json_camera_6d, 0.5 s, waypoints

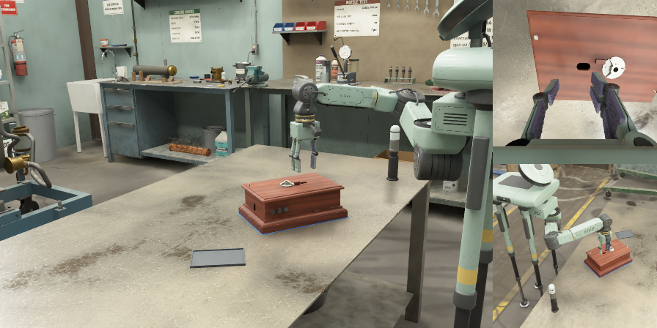R 196 3 1586, 3 96 27, -91 13 -39, 55. Base. Camera 1359, -3 -96 -27
{"arm": {"position": [0.196, 0.003, 1.586], "rotation": [0.411, 0.232, -0.882, -0.911, 0.133, -0.390], "gripper": 0.055}, "base": [0.000, 0.000, 0.000]}

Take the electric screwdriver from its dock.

{"arm": {"position": [0.345, -0.068, 1.691], "rotation": [-0.003, 0.269, -0.963, -1.000, 0.025, 0.010], "gripper": 0.057}, "base": [0.000, 0.000, 0.000]}
